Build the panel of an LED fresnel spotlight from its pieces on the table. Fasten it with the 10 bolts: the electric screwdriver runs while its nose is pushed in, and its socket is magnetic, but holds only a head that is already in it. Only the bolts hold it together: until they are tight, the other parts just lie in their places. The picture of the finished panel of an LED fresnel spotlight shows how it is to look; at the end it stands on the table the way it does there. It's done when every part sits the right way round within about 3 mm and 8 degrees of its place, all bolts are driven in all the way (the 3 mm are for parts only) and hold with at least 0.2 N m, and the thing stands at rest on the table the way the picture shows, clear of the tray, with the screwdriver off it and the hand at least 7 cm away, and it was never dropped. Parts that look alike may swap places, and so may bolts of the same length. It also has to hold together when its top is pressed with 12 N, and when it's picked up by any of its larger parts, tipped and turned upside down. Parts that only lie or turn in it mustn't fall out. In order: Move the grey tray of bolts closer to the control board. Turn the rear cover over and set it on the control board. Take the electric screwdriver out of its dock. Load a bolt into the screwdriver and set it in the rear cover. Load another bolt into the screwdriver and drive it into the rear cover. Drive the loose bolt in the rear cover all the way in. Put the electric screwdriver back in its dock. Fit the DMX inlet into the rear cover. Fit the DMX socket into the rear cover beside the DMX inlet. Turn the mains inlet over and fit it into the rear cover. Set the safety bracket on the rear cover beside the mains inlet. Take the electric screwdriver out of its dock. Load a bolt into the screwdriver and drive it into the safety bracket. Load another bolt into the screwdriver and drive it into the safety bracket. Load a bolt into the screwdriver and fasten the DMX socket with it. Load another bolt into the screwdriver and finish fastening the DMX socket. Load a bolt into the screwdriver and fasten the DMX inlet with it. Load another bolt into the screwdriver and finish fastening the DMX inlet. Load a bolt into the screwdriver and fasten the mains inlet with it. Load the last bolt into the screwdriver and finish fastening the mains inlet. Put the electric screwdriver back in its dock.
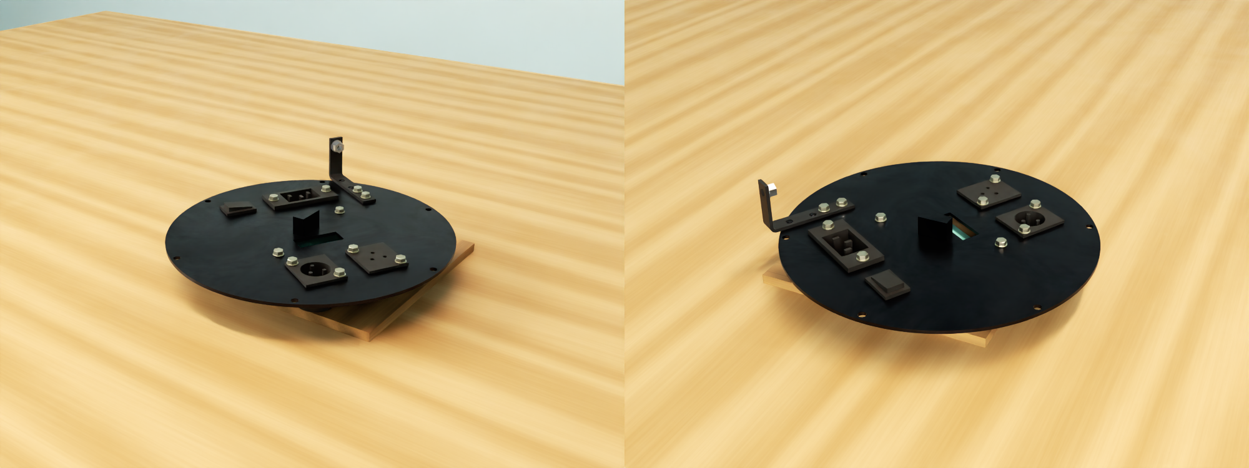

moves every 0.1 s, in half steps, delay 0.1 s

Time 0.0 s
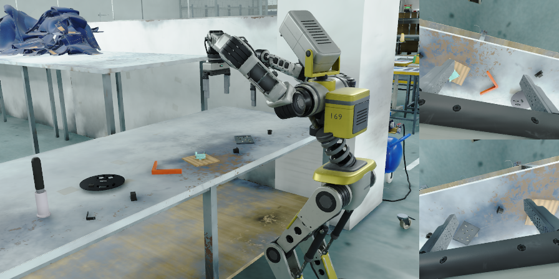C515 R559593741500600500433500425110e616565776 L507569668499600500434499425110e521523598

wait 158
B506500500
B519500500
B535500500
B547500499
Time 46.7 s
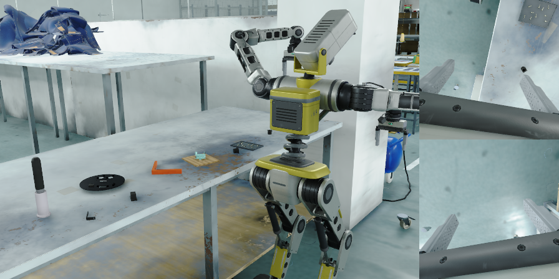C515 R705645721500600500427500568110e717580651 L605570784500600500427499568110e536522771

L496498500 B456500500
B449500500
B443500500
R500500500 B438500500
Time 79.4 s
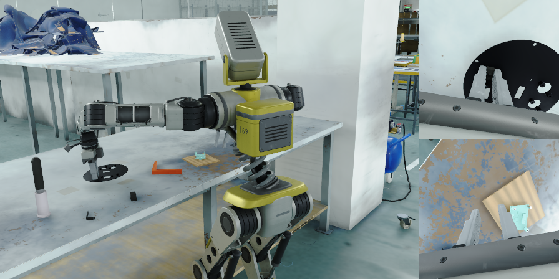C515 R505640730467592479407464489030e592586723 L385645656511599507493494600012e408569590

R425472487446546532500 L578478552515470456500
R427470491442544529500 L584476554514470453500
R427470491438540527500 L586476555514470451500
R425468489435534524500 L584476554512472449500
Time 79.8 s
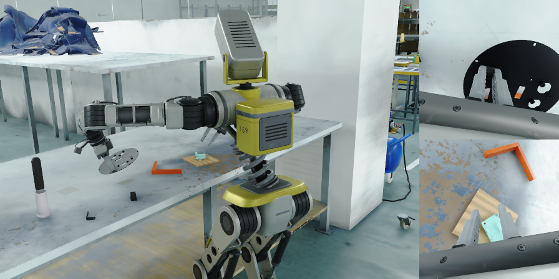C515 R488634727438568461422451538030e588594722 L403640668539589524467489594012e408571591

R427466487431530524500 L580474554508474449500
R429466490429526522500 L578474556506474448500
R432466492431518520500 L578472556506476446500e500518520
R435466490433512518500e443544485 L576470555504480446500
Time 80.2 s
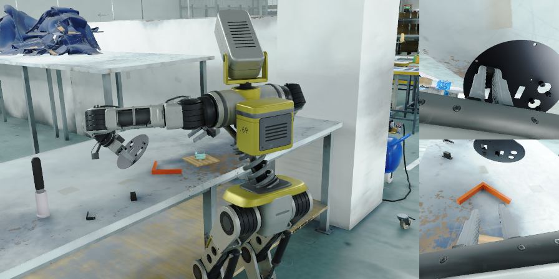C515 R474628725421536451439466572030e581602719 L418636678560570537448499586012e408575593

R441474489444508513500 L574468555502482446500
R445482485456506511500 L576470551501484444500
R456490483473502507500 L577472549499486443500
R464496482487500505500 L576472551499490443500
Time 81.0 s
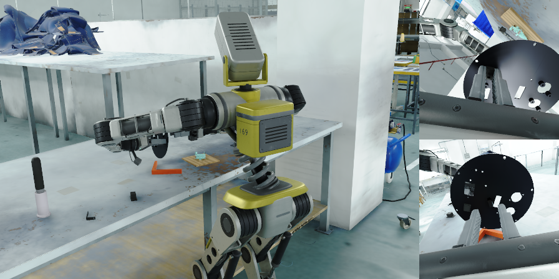C515 R455621719415500447447498585030e564612714 L450623700585510552449544574012e411589606

L515492510499500490500
hold
hold
L500500498502500500500
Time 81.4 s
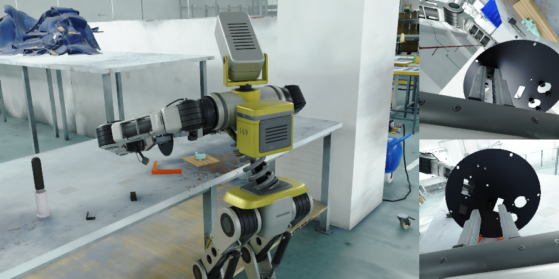C515 R455621719415501447447498585030e564612714 L454622703585501553454550573012e412592608

hold
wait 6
R500500500498500500500
hold
hold
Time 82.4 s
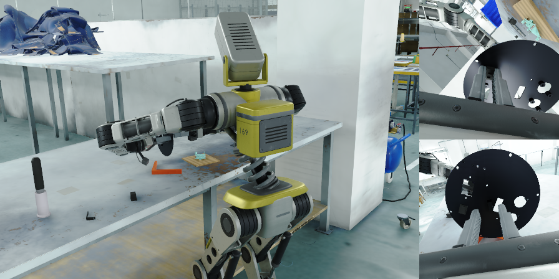C515 R455621719415500447447499585030e564612714 L454622702585501553454550573012e412592608

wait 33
R498500500
R492500497
R487500492
R481500488
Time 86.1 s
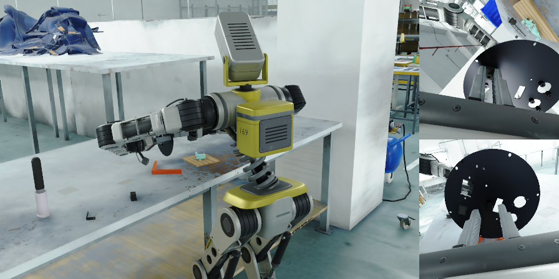C515 R454621719415500447447499585030e563612713 L454622702585501553454550573012e412592608

R479500487
R479502489
R483502492
R487502492
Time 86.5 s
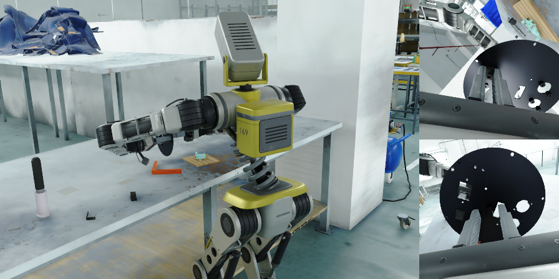C515 R449622716415500447447499585030e559612712 L454622702585501553454550573012e412592608

R489500493
R493500495
R496500500
hold
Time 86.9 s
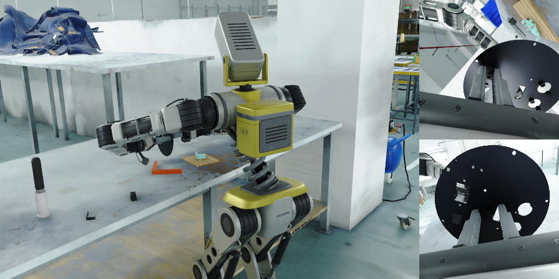C515 R447622715415500447447499585030e558612712 L454622702585501553454550573012e412592608

R500500500
R500500498502500500470
hold
hold
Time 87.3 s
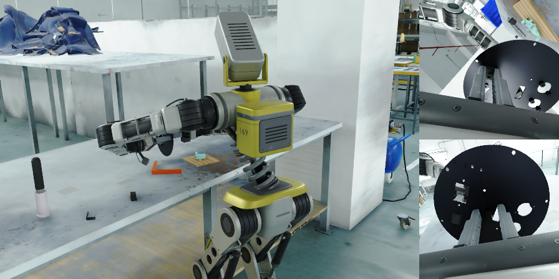C515 R447622715415501447447498585007e558612712 L454622702585501553454550573012e412592608

hold
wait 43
L500500500500500500522
hold
hold
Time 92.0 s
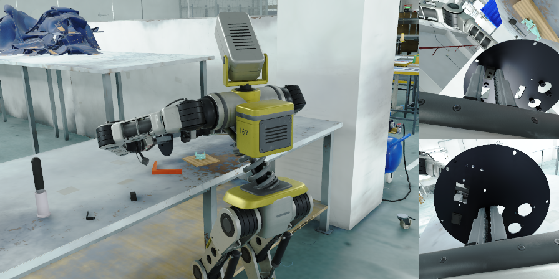C515 R447622715415501447447498585007e558612712 L454622702585501553454550573033e412592608

L500500500
R502498502 L498500500
R505498505502500500500 L493500495
R511498507506500499500 L487500492
R519500510517500496500 L477496489500498504500
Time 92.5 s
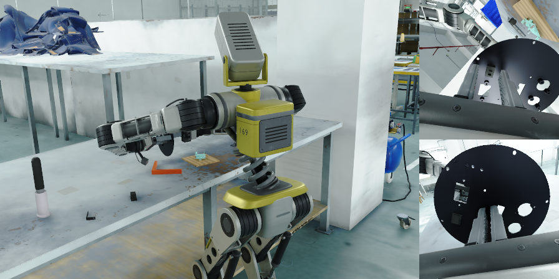C515 R448622716415502447447497585007e559612713 L452622702585501553454550573034e412592607

R526502515527498493500 L471490489501496508500
R530504520539496491500 L473478493504494519500
R532508522550494488500 L482468502506492531500
R531506524556490487500 L493458511507490545500
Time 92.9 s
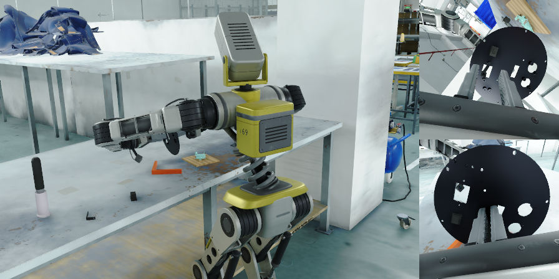C515 R454623720418524449444477579007e565605718 L447617700582511557444541572034e409586602

R531504524556486487500 L500452520510490556500
R534504522554482484500 L503450525511494560500e493426493
R536506522554480482500 L507456523511498560500
R536506522552478482500 L512462520513502560500
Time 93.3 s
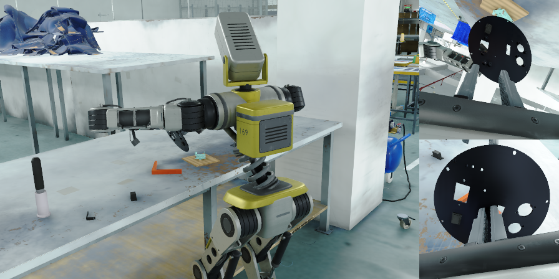C515 R462625725429554455431455556007e568594723 L447607705568539563430507571034e408571600

R536504522550474482500 L516468518513506560500
R537504525549470480500 L520474516513510558500
R537502527547468479500 L522480517515512558500
R535500526545466477500e485448504 L522488515515516558500
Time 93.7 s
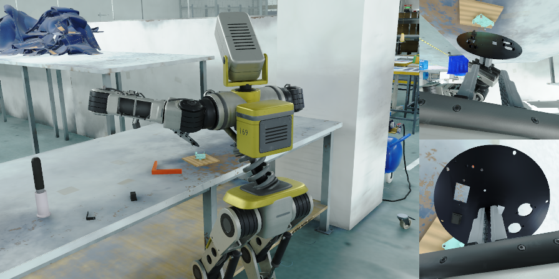C515 R470626730447578466415451521007e567584725 L452601709550558564440469574034e410557604

R535498524543466477500 L523494513513518558500
R537498525541464475500 L525500511513520558500
R537500525538460472500 L529506509515522556500
R537498527534460470500 L531514508515524556500e534446534
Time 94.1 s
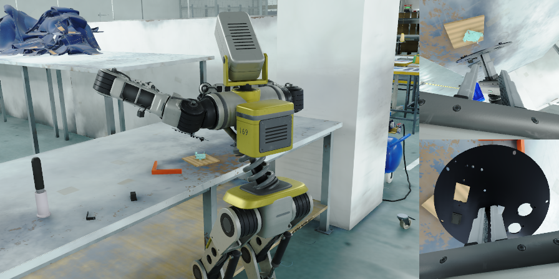C515 R478626736471594482407468482007e563574725 L457601712532569565472441576034e416542611

R537498525530460469500 L534520506515526556500e528468536
R533496524525464473500 L537524506515528556500e516494538
R528496519521470476500 L539530507517528558500e503524543
R520498515514478482500 L540538505519528561500e498544548
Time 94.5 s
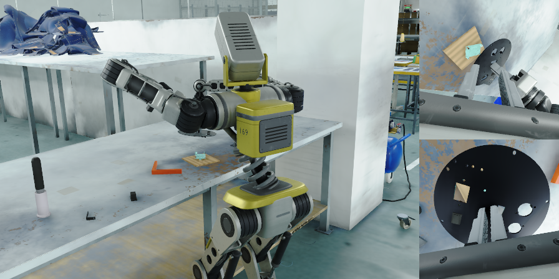C515 R486625741495600497412494453007e558568724 L466606713515571569516430569034e420540619

R513498510507486489500 L540544505519526561500e502554555
R505498505503494494500 L544550503519526561500e510558566
L548556502519526563500e519564575
L550562502520524565500
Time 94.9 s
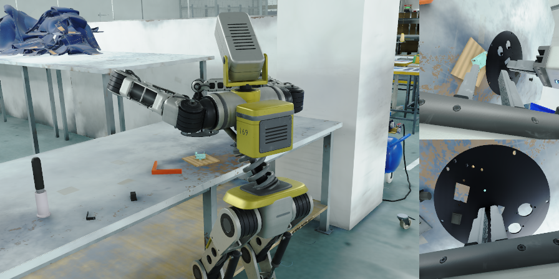C515 R487625742501600500415501448007e557568724 L474616713500565576555437555034e421549629

L550564502520522565500
L548560502517518556500e578530590
L544554499514514548500e610494590
L541552497513510546500e637482587
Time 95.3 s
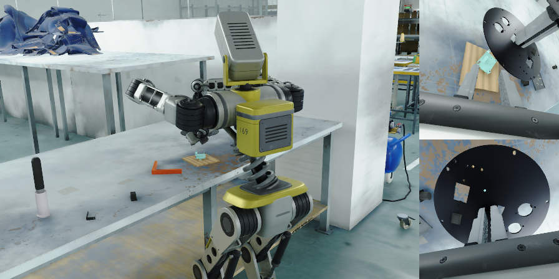C515 R487625742501600500415501448007e556567724 L486631713485549586587465535034e440558654

L539556495514508550500e638514575
L539558493514508550500
L533548494509504539500
L523530497505502527500
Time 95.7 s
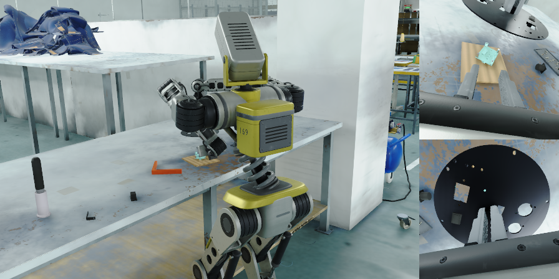C515 R487625742501600500415500448007e556567724 L494642712476535591596492528034e461563664

L512514497
L504506498502500504500
hold
hold
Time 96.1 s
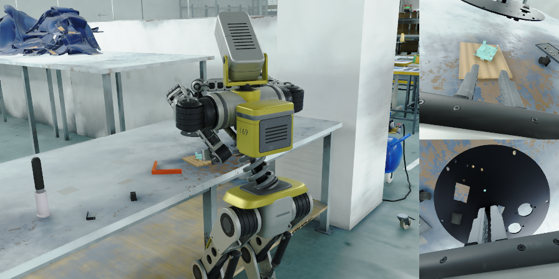C515 R487625742501600500415500448007e556567724 L496645712473530591596500528034e468569667

hold
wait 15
R500500500
R500508498
R498520498
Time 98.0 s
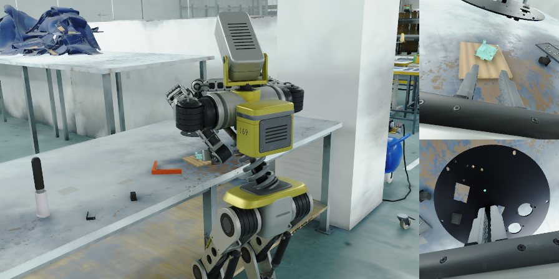C515 R487625742500600500415500448007e556567724 L496644712473531591596500528034e468569667

R498536500
R496548500502500500500
R496556500
R496560498
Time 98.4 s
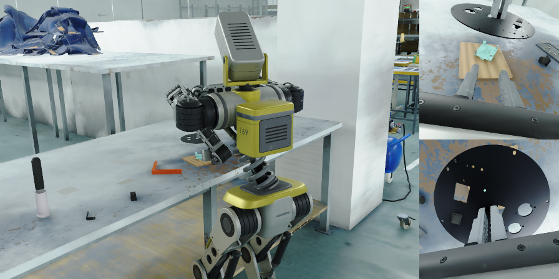C515 R486636742501600501415501448007e555573723 L496644712473531591596500528034e468569667

R498556500500498500500
R498548502
R496538500
R498530498
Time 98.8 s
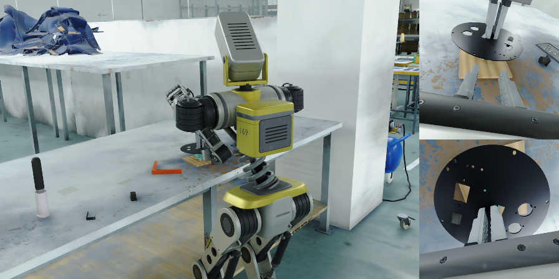C515 R486646742501600500415501447007e554577723 L496644712473531591596500528034e468569667

R500520500
R502512500
R502506498
hold
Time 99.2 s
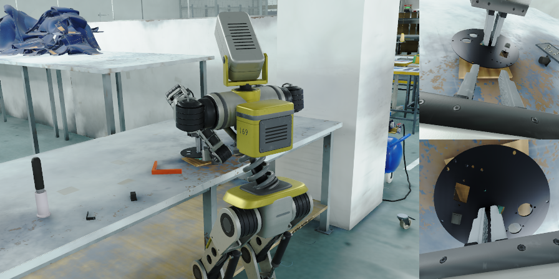C515 R486650741501600501415501447007e554580722 L496644712473531591596500528034e468569667

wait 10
R500500500
R502502500502500502500
R504506498
R504508500
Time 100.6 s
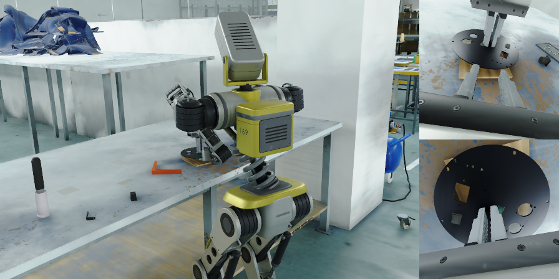C515 R486650741500600501415501447007e554580723 L496644712473531591596500528034e468569667

R502506500
R500504500500502500500
R500502498
hold
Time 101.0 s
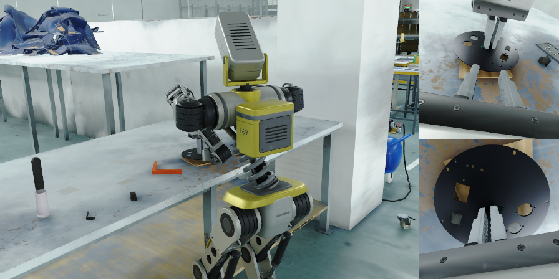C515 R487652742500600501415500447007e555581723 L496644712473531591596500528034e468569667

hold
R500502500
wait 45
R500502500500500500517
hold
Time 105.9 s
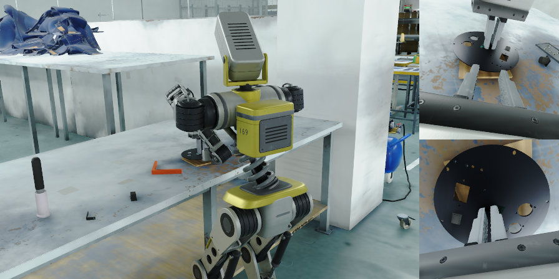C515 R487652741500600501415500448011e555581723 L496644712473531591596500528034e468569667

hold
hold
L500498500
R500492500 L501494494
R500484500 L501490490
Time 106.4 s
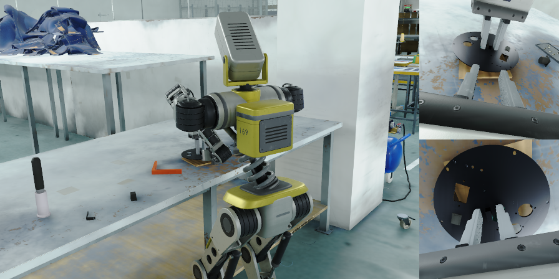C515 R487652741500600501415500448024e555581723 L496644712473531591596500528034e468569667

R510466497498502502500 L498482482496500496500e480488496
R523452491494508501500 L491472477493498491518e457482489
R538436484486516498500 L473466471486494480500
R555430476480522496500 L452464466479488469500
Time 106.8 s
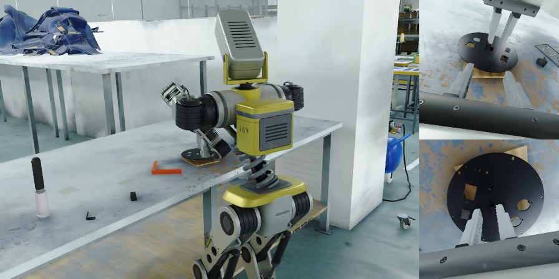C515 R492642739500600496412498453024e561576725 L493639706474538589595494530052e459564664

R570426470476528495500 L430458465473482458500
R581434463472532495500 L416460464465476452500e371422402
R583446462469534492500 L408460461464470449500
R583460462469534488500e573488499 L408458459464466449500e384454361
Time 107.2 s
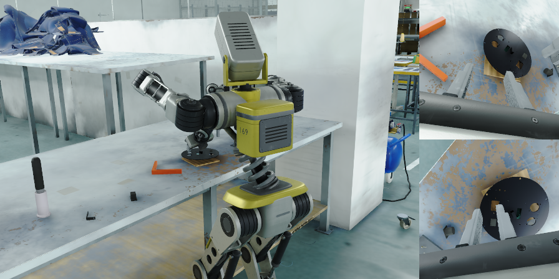C515 R508628732500597477403494475024e578572727 L476630698478566572582473550052e433549644

R574472467473530489500 L408458459465464454500
R564484469475524489500 L407462455467462458500
R549494478481518492500 L409464451468458462500
R530498485489512493500 L411466449468454464500
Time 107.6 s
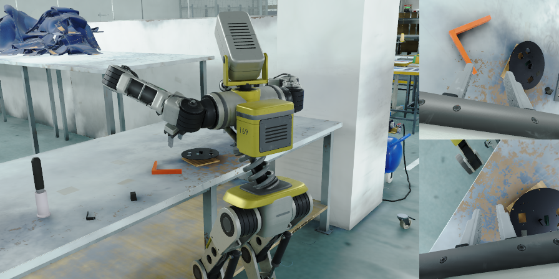C515 R522623726501592461400499494024e590571725 L456621689486587548553466578052e417543616

R513498491495506495500 L412468447470454468500e482496417
L412470447469452474500
R502500500 L412470447470452478500
L414472445472452481500e488526450
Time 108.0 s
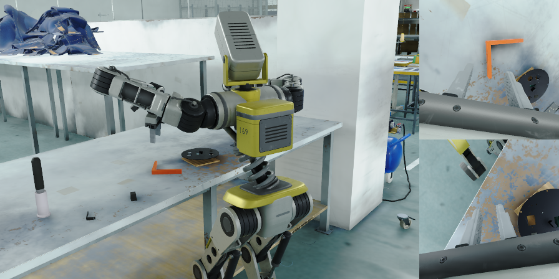C515 R524623724502591458400501497024e591571725 L437613678494597524515477596052e413544599

L414474441474450485500
L415476440473448487500
L417474440475448491500
L417478438476450495500e493518473
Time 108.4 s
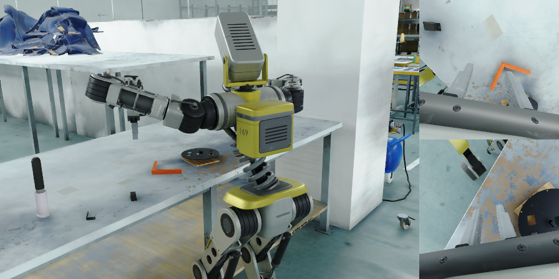C515 R524623725502591458400501497024e591571725 L421608667499600508481492598052e412547592

L419480436478450497500
L419482434480448498500
L421482434482450500500
L423484432484450502500
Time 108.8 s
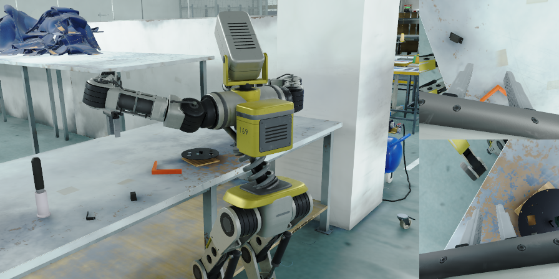C515 R524623725502591458400501497024e591571725 L403603653503600495446506584052e411551586

L424488431487450505500
L424490429489450507500
L426492427491450507500
L428492427493450507500
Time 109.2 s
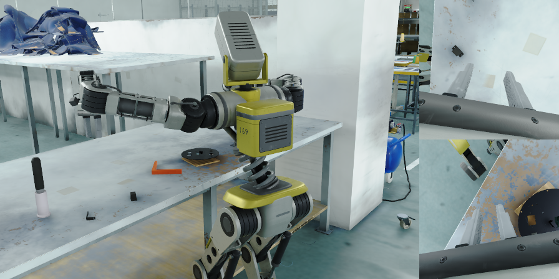C515 R524623725502591458400501497024e591571725 L385600636504599488416510553052e411555577

L430492427497450508500e505508472
L432494427499452508500
R500500500 L432496425501452508500
L432502425503450508500
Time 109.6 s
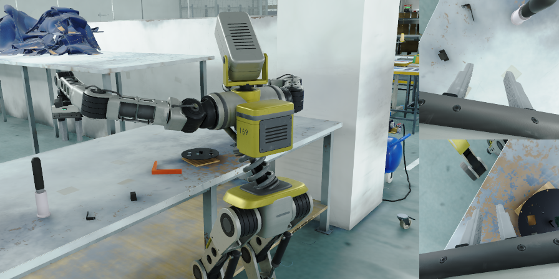C515 R524623725502591458400501497024e591571725 L370599620504599489402506519052e413558571

L433504424505450509500
L435504424507452509500
L442504429509456509500
L451504438509462507500
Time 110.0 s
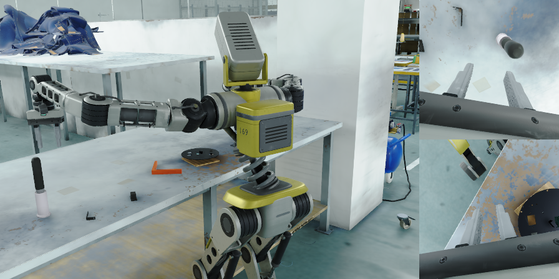C515 R524623725502591458400501497024e591571725 L356600603501600496402500482052e413562567

L463502455507472505500
L475502471506482503500
L488502486
L496500496500498502500
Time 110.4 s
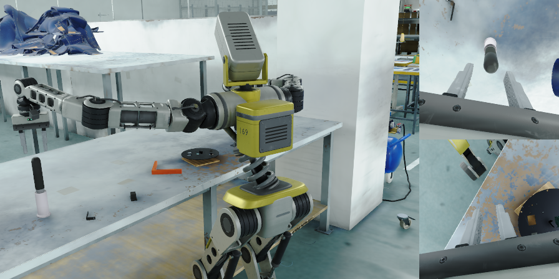C515 R524623725502591458400501497024e591571725 L351601596500600500405500468052e414563566

hold
L500500502
hold
hold
hold
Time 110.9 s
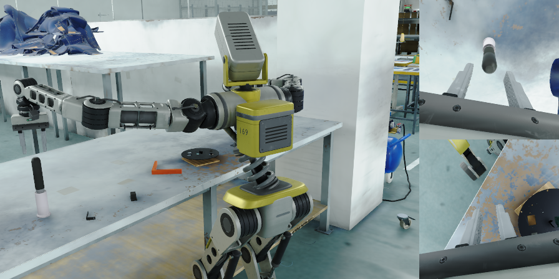C515 R524623725502591458400501497024e591571725 L350601596499600500405499468052e414563566

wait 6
L498506502
L498516502
L498530504
L498542504
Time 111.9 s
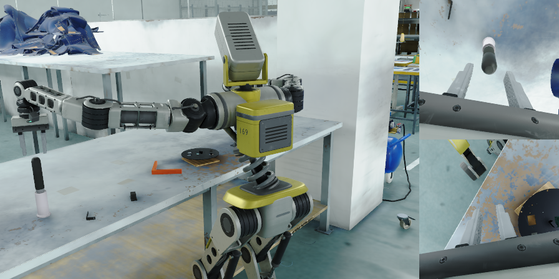C515 R524623725502591458400501497024e591571725 L350603596499600500405499468052e414563566

L498552504
L498560502
L500564500
L500560500
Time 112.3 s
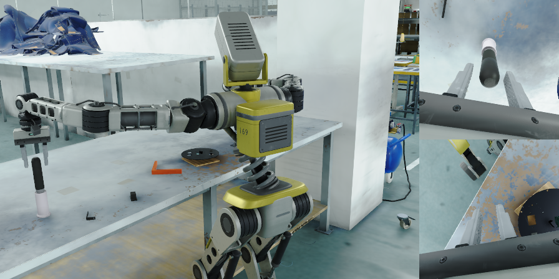C515 R524623725502591458400501497024e591571725 L349615597499600500405499468052e414566565

L500550500
L500540502
L500526502
L500516500
